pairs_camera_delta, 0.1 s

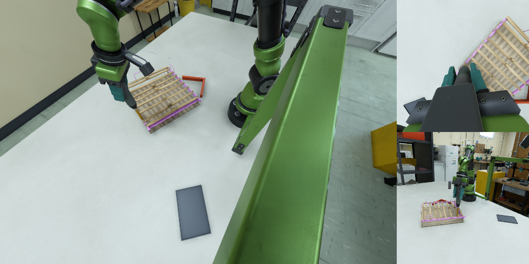R -251 -129 431, -31 44 84, 2 -88 47, 34. Camera 528, 0 -47 -88

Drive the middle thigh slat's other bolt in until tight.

rotation rx=-0.2 ry=+0.1 rz=+0.0 grip=-34
